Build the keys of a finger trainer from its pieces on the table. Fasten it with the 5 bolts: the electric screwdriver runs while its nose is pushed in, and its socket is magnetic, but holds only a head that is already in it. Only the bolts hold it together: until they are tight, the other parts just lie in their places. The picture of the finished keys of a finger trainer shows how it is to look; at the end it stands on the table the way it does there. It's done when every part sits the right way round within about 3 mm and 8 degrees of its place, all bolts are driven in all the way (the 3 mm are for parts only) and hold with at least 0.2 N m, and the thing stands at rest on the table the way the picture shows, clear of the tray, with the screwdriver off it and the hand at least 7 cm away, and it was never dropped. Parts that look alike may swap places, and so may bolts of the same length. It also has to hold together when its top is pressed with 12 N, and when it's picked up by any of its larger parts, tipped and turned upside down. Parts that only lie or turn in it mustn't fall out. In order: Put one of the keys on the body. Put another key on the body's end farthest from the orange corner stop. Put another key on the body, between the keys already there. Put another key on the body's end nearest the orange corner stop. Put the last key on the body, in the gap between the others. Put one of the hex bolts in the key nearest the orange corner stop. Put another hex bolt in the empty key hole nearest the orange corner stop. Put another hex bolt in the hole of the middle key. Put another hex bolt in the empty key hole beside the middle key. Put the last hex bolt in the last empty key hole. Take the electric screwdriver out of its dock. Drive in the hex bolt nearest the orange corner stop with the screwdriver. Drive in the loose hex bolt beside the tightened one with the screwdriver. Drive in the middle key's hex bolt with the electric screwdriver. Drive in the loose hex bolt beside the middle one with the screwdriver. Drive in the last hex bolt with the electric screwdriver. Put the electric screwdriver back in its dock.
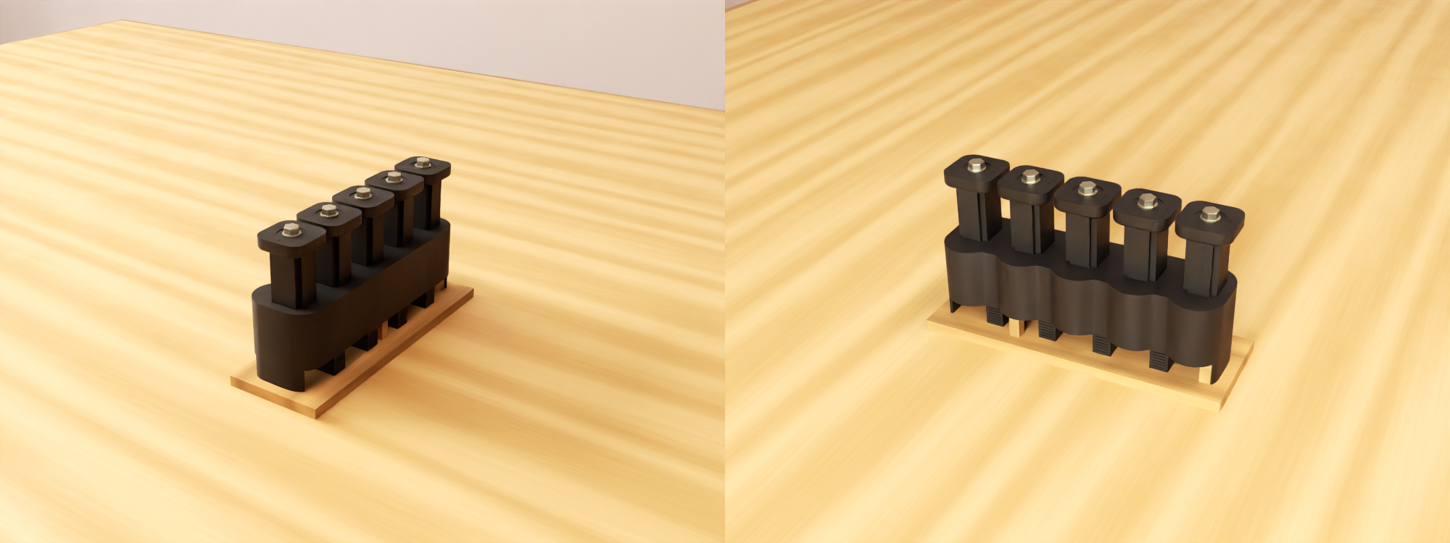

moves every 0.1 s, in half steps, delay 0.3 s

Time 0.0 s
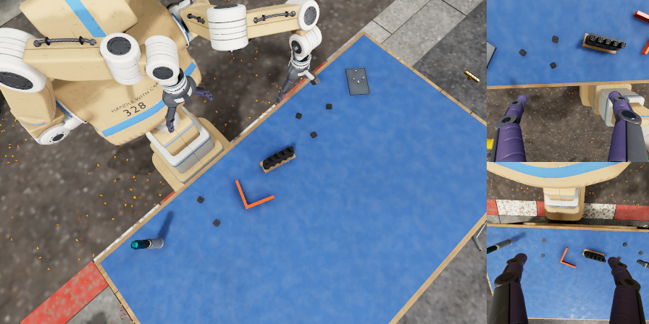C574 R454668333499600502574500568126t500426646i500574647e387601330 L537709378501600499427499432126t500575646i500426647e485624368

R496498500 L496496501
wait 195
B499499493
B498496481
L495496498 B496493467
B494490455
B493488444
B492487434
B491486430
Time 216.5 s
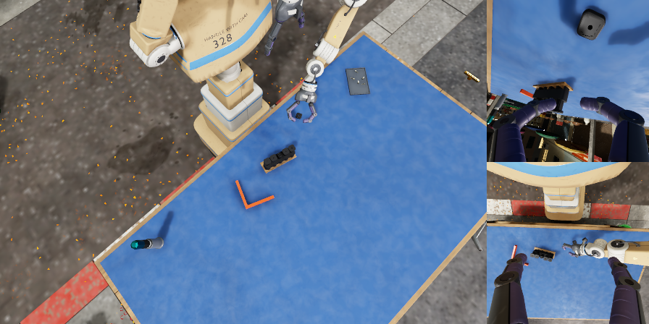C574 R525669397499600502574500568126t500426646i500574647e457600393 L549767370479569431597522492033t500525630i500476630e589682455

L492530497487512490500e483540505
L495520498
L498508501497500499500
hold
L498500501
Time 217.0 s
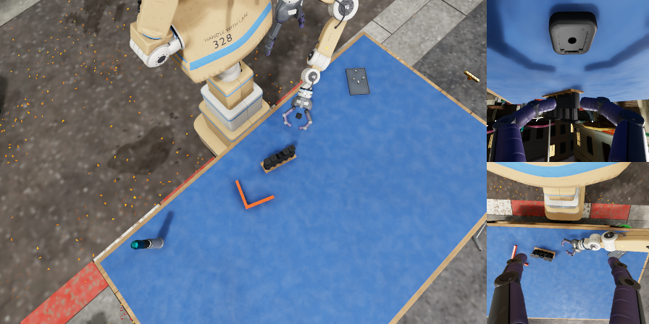C574 R525669397499600502574500568126t500426646i500574647e457600393 L547777368475559423596501471033t500525630i500476630e584696457

hold
hold
hold
hold
hold
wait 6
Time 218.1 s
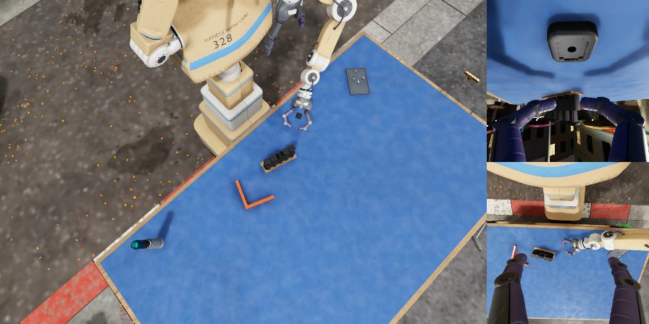C574 R525668397499600502574500568126t500426646i500574647e457601393 L547778368476558422596501471033t500525630i500476630e583698457

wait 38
L496494500504496505500
L496492500507490512500
L497490497511484523500
L497488497517476532500
L496484495521468543500
L494484496526462550500
L491486495528460549500
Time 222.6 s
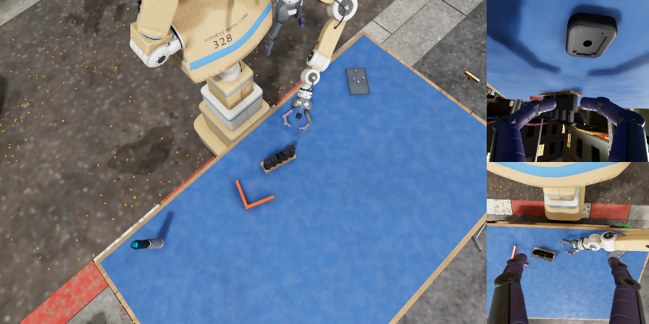C574 R525668397499600502574500568126t500426646i500574647e457601393 L546777367475560424597515480033t500525630i500476630e583698457

L491488493529458551500
L488490492528458549500
L487490490529456551500
L489492487528456549500
L489494489529456546500
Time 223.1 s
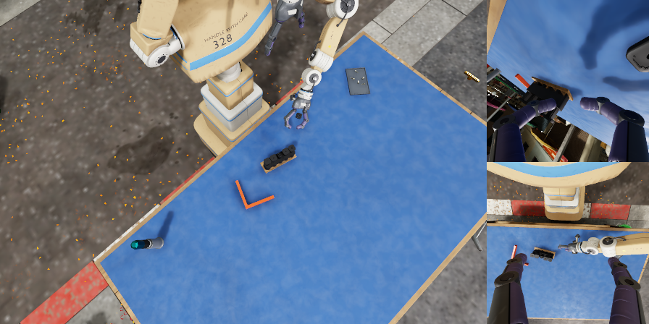C574 R525668397499600502574500568126t500426646i500574647e457601393 L544774366473566430579557523033t500525630i500476630e584698458

L489492489529454546500
L487492490531452546500e487502479
L487494490530452544500
L489494487530452542500
L489496489531450541500
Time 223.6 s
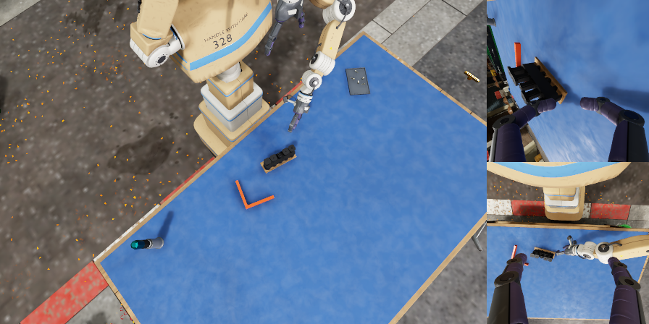C574 R525668397499600502574500568126t500426646i500574647e457601393 L541773363470571437529570565033t500525630i500476630e581700456

L490494491531450541500
L491496493531450539500
L491498493531448539500
L491498493533446539500
L493496494530450533500e483498474
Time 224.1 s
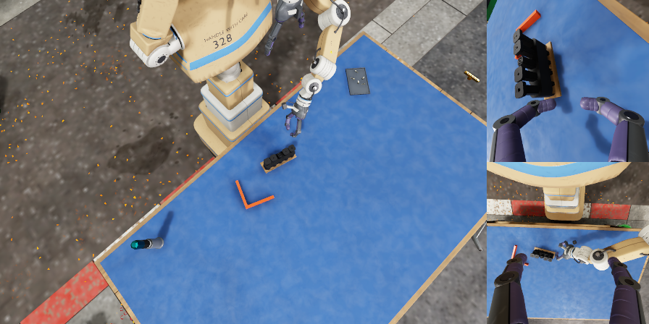C574 R525668397499600502574500568126t500426646i500574647e457600393 L539772360468576443475551582033t500525630i500476630e577702451

L493496494527454530500
L493496494523462525500
L496498500517474517500
L497496499511482511500
hold
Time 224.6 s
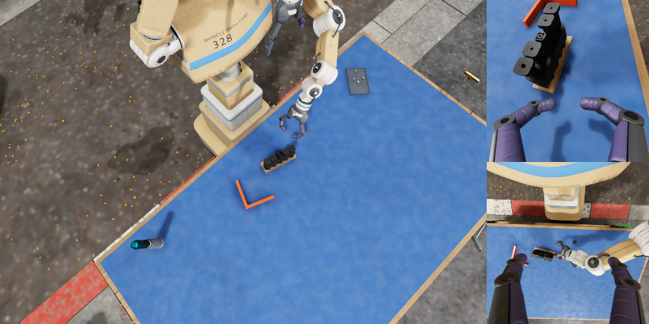C574 R525668397499600502574500568126t500426646i500574647e458600393 L537772358467580450424509565033t500525630i500476630e572704445

hold
hold
hold
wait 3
B499501507
B496502521
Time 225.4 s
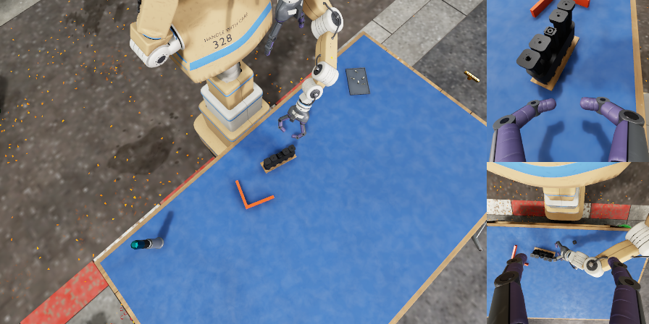C574 R525668397499600502574500568126t500426646i500574647e457600393 L537771358466581452418499557033t500525630i500476630e570704444

B492502538
B489503552
B488504559
B488504559
L498498501 B490503552
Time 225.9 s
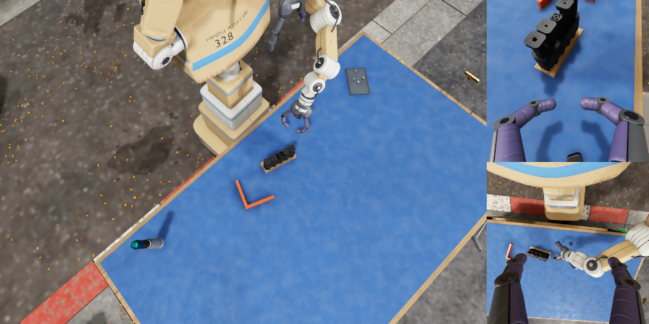C574 R527668403499600502568499574126t500426646i500574647e460600394 L543772366471581449413500550033t500525630i500476630e569704452

B492502540
B496501521
hold
hold
hold
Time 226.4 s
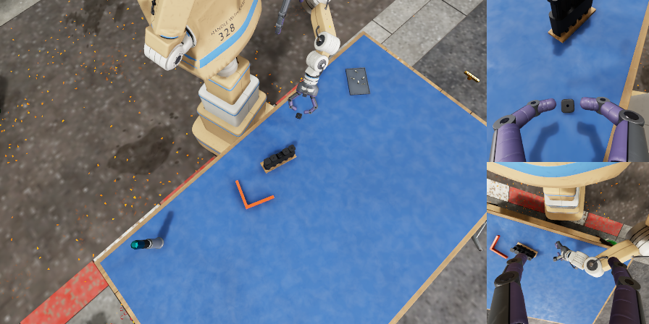C574 R531668420499600501553500585126t500426646i500574647e466600398 L553771386480581445406500533033t500525630i500476630e562704476

hold
hold
hold
hold
hold
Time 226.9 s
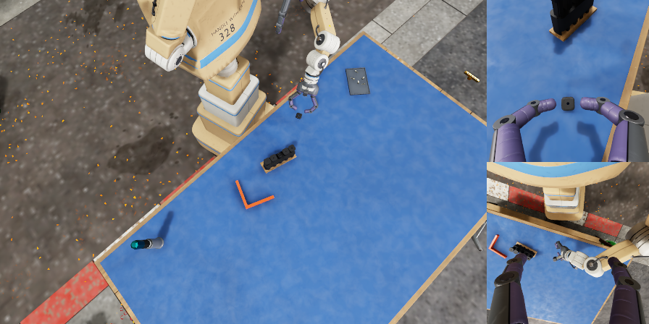C574 R531668420499600501553500585126t500426646i500574647e467600399 L553771386481581445405500533033t500525630i500476630e562704478

hold
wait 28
L498502501
L497508499
L496520500
L498532501
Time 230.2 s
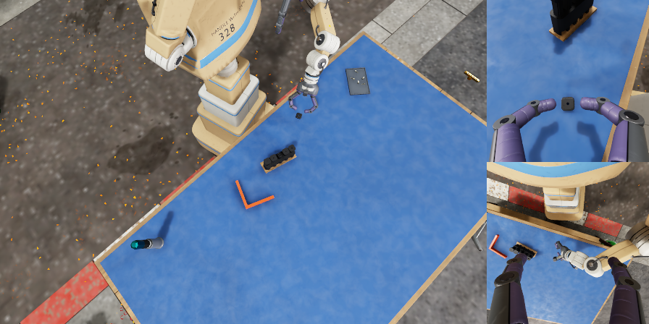C574 R531668420499600501553500585126t500426646i500574647e467600399 L553771386480581445405500533033t500525630i500476630e562704478

L500538500
L499536498
L497526499
L498514501
hold
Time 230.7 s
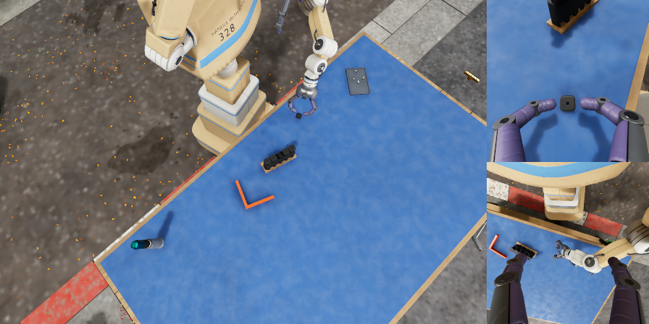C574 R531668420499600501553500585126t500426646i500574647e467600399 L553779386480581445406499533033t500525630i500476630e559706476

hold
hold
hold
hold
hold
hold
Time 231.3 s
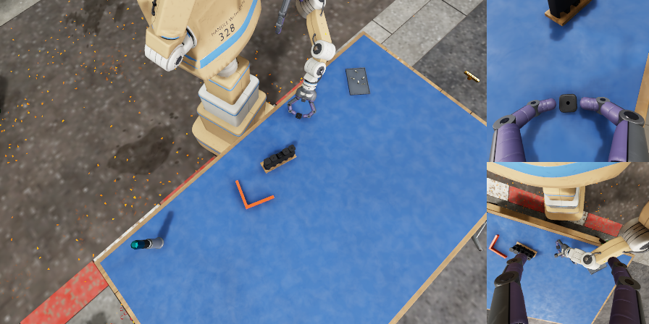C574 R531668420499600501553500585126t500426646i500574647e467600399 L553783386480581445406499533033t500525630i500476630e558707475

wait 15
L498498501
L497502499
L496502500t500494500i500505500
L496500501
L498498501i500505500
Li500505500
Lt500499500i500505500
Lt500503500i500505500
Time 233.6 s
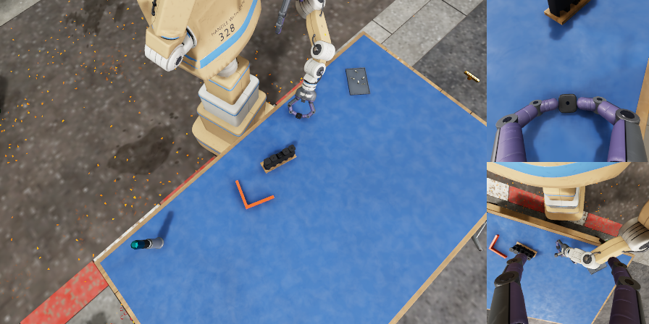C574 R531668420499600501553500585126t500426646i500574647e467600399 L553784386480581445405499533024t500520630i500479630e557708475

Lt500501500i500502499
Lt500498498i500504497
Lt500496498
Lt500494498i500505498
Lt500495499
hold
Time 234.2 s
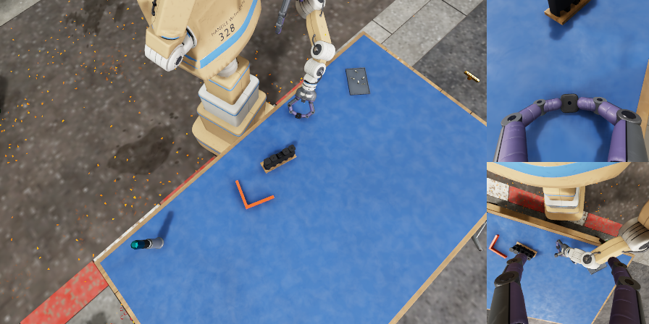C574 R531668420499600501553500585126t500426646i500574647e467600399 L553784386480581445405499533021t500522630i500484631e557708475

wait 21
Rt500501500i500499500
R492496501502496499500t500503501i500495502 L498496501
R486492503506492500500t500513504i500480505 L498494501
R479488506513484501500t500521505i500468506 L497486499499504496500
R473488507520474503500t500529505i500456503 L497478499495510493500
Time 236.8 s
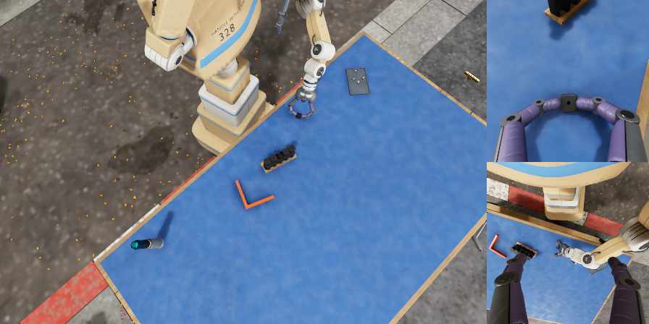C574 R531668420499600501553500585126t500426646i500574647e467600399 L553784386480581445405499533021t500520630i500482631e557708475

R470488505529464502500t500518501i500473500e501494426 L498470501489520487500
R470490505537458500500t500516499i500475496 L499462503483532479500
R474494500540456499500t500488495i500514494 L501458502477542470500
R481498495543456496500t500491495i500520496 L502456499471550464500
R485500489545458493500t500492496i500524497 L504454499467554459500e527478530
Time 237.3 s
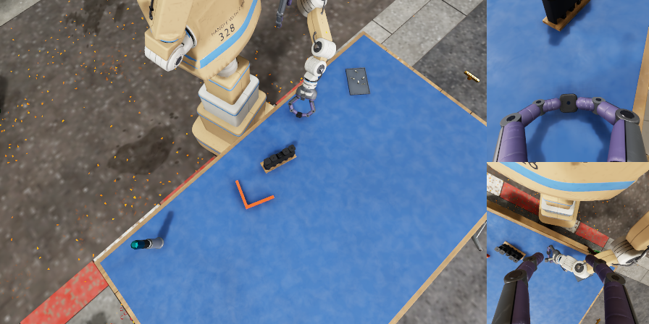C574 R527667422497599513539490591070t500451652i500537653e464598389 L553781386480580444407504538021t500520630i500482631e559707477

R490504485545462489500t500504498i500507498 L504456500468554457500
R494508481546466486500t500505499i500501499 L508456499467552455500
R499512475547468483500t500503500i500500499 L510456498467548455500
R502514471548472481500t500505500i500495500 L510456498466546453500
R505518468549476478500t500505500 L508454499467546451500
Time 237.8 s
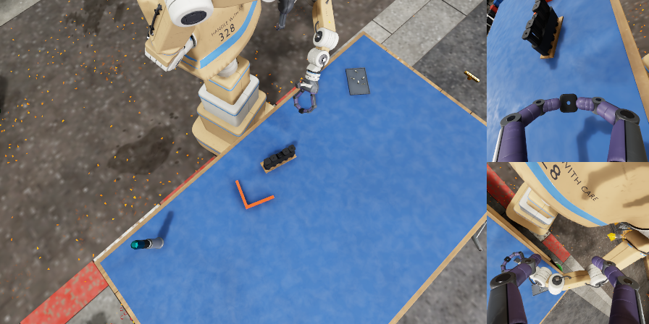C574 R522667422489586550497449586082t500449646i500548647e466602364 L554769386478571433443547568021t500520630i500483631e566702486

R508522467551480476500t500510500i500495500 L508454499467544449500
R511526463552486473500t500509500i500494500e512594418 L506454500465542449500
R516526459551492471500t500501500i500497500 L509456501466540447500
R522528457549496467500t500507499i500485499 L511454500465538445500e514478514
R525532455549502466500t500515497i500475495 L508456499465536445500
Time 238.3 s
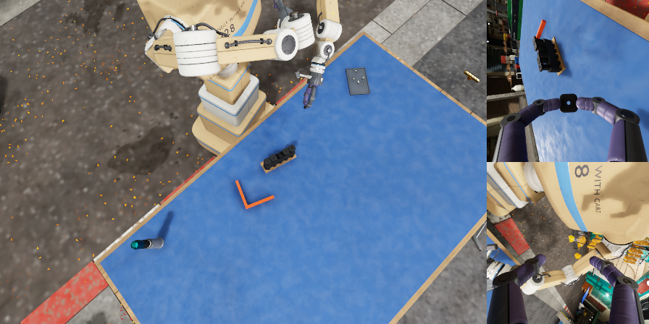C574 R524671415486558580465421551068t500458646i500542647e470618342 L557757385476559423503580560021t500520630i500483631e571697492

R529536454549510466500t500525493i500463488 L508458499464534443500
R533538453544516465500t500527491i500464485 L508458499464532441500
R535536454542520464500t500492502i500513504 L511460500464528441500
R540538454540528465500t500483506 L511462500463526439500
R542540453536534466500 L509466501465524439500e503490501
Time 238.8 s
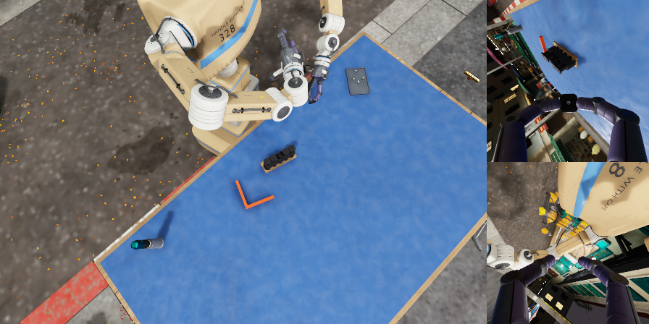C574 R531678404497518598440421513025t500476643i500518642e471647326 L560746385474545415560576522021t500520630i500483631e574692497

R543540457532538468500 L509468501465522439500
R547542462529544469500 L508470499462522438500
R551540465522548474500 L506476500464518437500
R553536466516552476500 L504478500464514437500
R557532469513554478500 L503482501466512440500
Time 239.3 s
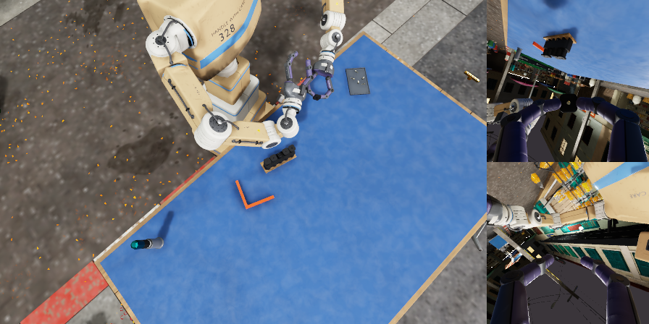C574 R543688390523482596419442508044t500469646i500529646e469677324 L564736384474531408594532484020t500520630i500483631e575689499

R557530471508554482500 L500486500470510447500
R557530475504552488500 L502488499477508459500e499504486
R558530483499546492500 L500494500485504474500
R558528494498538494500 L498494501490502485500
R550522506499526498500
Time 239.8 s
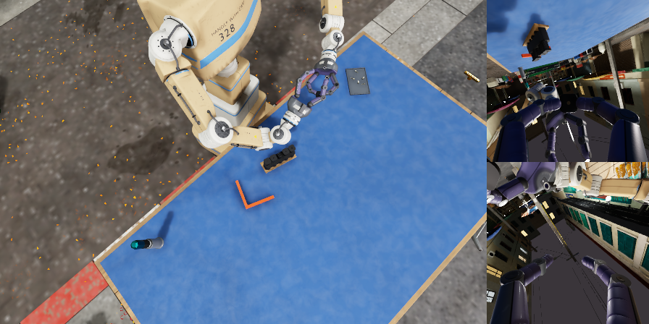C574 R559698379557461572419458541046t500468646i500530646e468697332 L566731383474515405591470471020t500520630i500483631e574691499

R536516516500516500500
R523512521500508500500
R512506519e521508531
R509502516
hold
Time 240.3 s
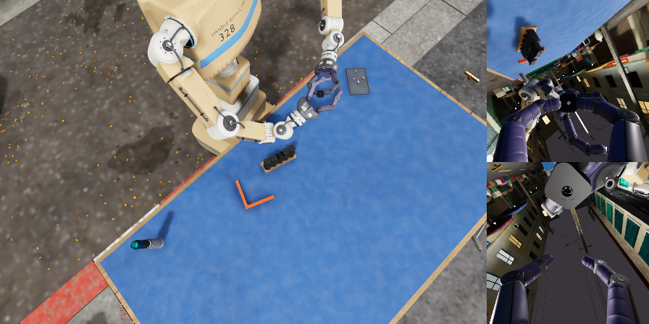C574 R572706376573459554432462563046t500468646i500530646e473706342 L566730383474511404585456472020t500520630i500483631e574691498

hold
R497496503
hold
hold
hold
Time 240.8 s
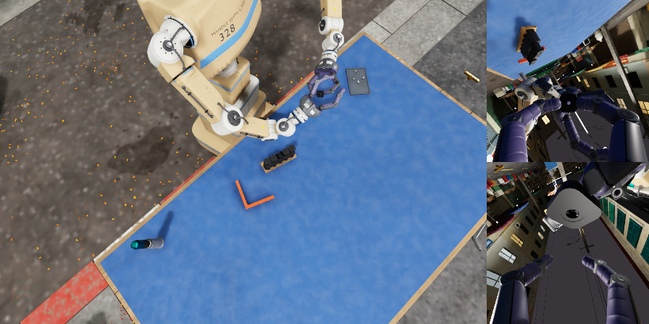C574 R575708379574459552434462564046t500468646i500531646e476707346 L566730383474511404585456472020t500520630i500483631e574691498

hold
hold
hold
hold
hold
hold
hold
hold
hold
hold
hold
hold
hold
hold
hold
hold
Lt500496498
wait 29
R494496500500498504500
R488498498501498508500
R483504496501498514500
R477510496504496522500
R472518494505494528500
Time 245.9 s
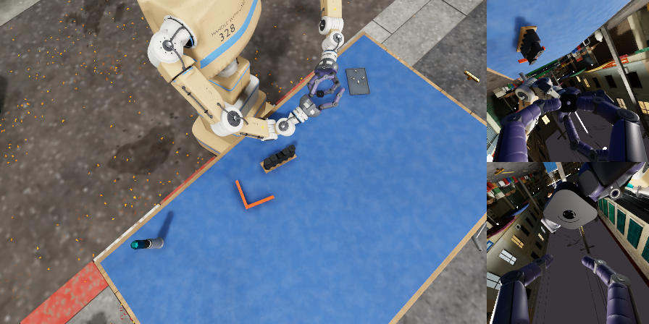C574 R575708379575460553434461564046t500468646i500531646e475707345 L566730383474511404585456472020t500520630i500483631e574691498

R467526492506494532500
R462532491507494534500 L498498501
R462536496505494535500
R465536499505496535500
R470534499507498534500
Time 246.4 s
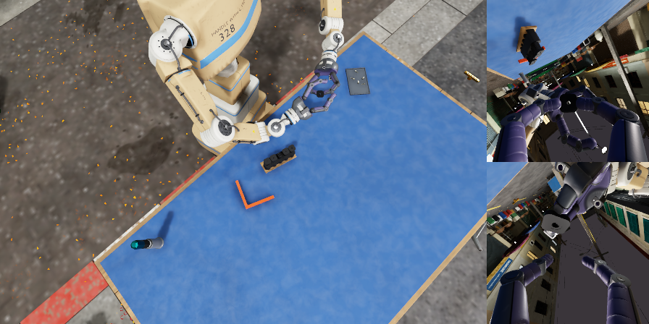C574 R569715378581477554444442559046t500468646i500531646e469699333 L566730383474511404585456472020t500520630i500483631e574691498

R478530504506498532500
R488526507505500530500
R498520512506500526500e509480496
R508512514504500520500
R512506515503500512500
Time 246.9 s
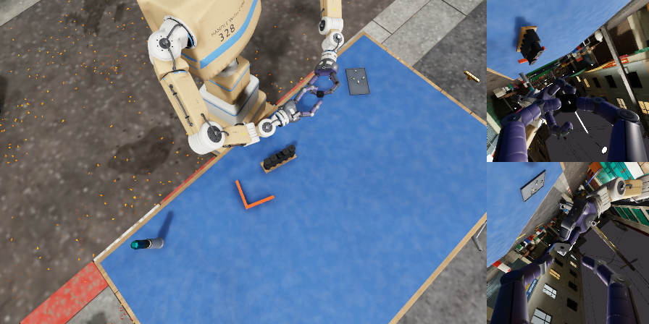C574 R561726377584499555464424554046t500468646i500530646e461692325 L566730383474511404585456472020t500520630i500483631e574691498

R511502513
R508500510
R505498507498500501500
R501496504
hold
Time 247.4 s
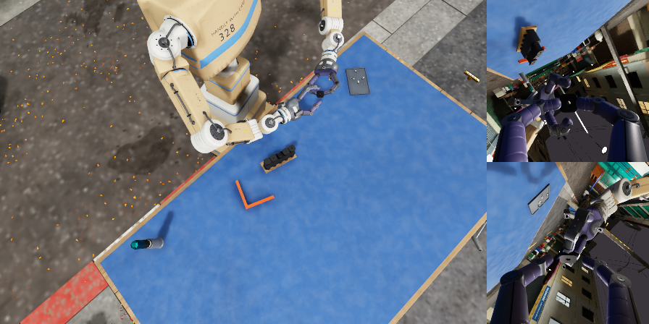C574 R564729380583507555473418551046t500468646i500531646e464689325 L566730383474511404585456472020t500520630i500483631e574691498

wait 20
Rt500505500i500496500
hold
Rt500505500i500496500
Rt500505500i500496500
Rt500505500i500496500
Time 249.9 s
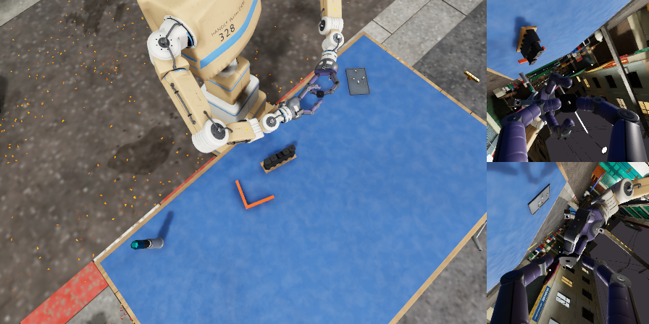C574 R564729381583508555474419552046t500468646i500530646e465689325 L566730383474511404585456472020t500520630i500483631e574691498

Rt500505500i500496500
Rt500505500i500496500
Rt500505500i500496500
Rt500503500i500496501
Rt500500499i500496501
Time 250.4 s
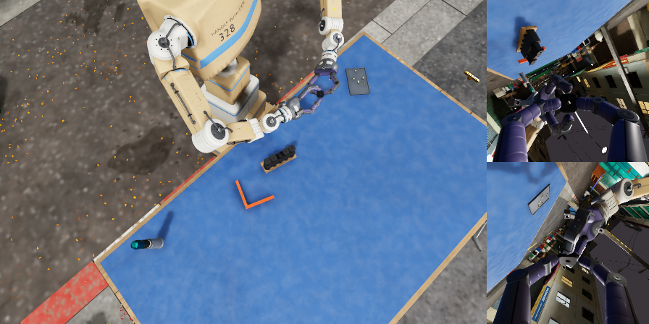C574 R564729381583508555474419552030t500478646i500524646e465689325 L566730383474511404585456472020t500520630i500483631e574691498

Rt500504499i500496499
Rt500509497i500490496
Rt500513496i500485494
Ri500485494
Rt500513495i500484494
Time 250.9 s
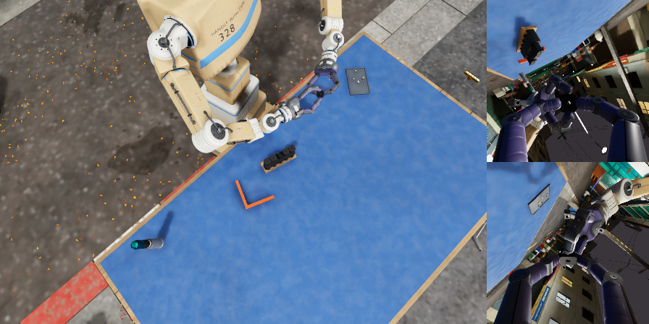C574 R564729381583508555474419552025t500479646i500521647e465689325 L566730383474511404585456472020t500520630i500483631e574691498

hold
hold
Rt500512496
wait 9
Lt500498499i500503499
Lt500500501i500501500
Lt500502500i500498500
Lt500505500i500495500
Lt500509500i500489500
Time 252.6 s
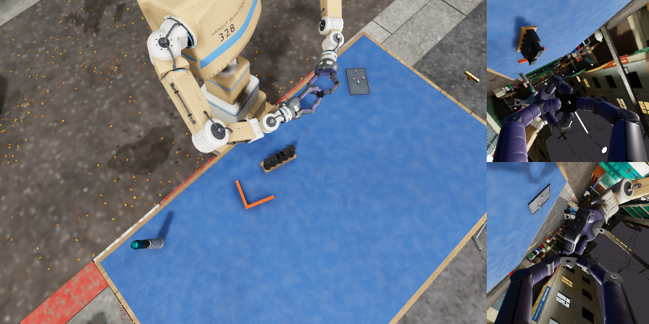C574 R564729381583508555474419552022t500481646i500520646e465689325 L566730383474511404585456472020t500520630i500483631e574691498

Lt500506500i500491500
hold
hold
hold
hold
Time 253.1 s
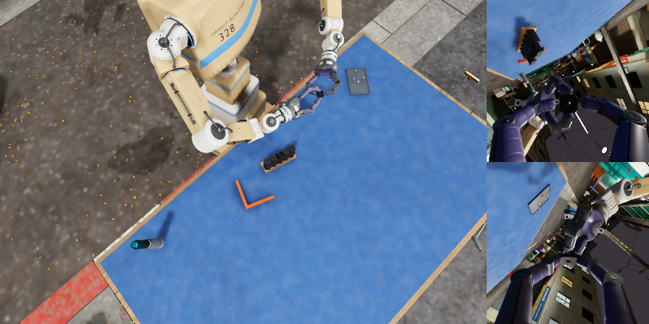C574 R564729381583508555474419552022t500481646i500520646e465689325 L566730383474511404585456472037t500527630i500474631e574691498

Lt500504500i500497500
L500496504
R496498500498500501500 L503496512
R492498497494500502500 L503496518
R487498488486500503500 L504494520
R478500477476500505500 L504494522
R464504465465498510500e471452471 L502494516
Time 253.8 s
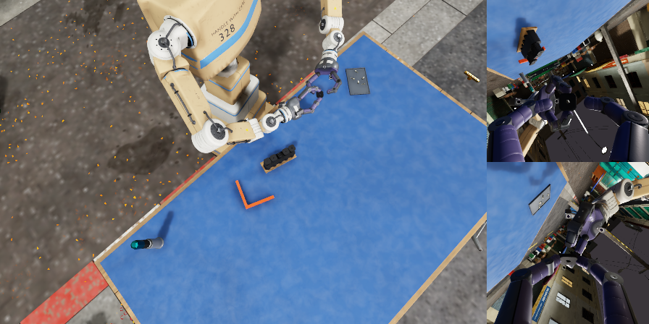C574 R564729380583509555474419553022t500481646i500520646e465689325 L567730384474511404585456472045t500531630i500470631e574691499

R455508451456496513500 L499496509
R448512439450492515500e453440469
R446518433448490516500e449450475
R443522426448488516500
R443526421449486518500e463456487
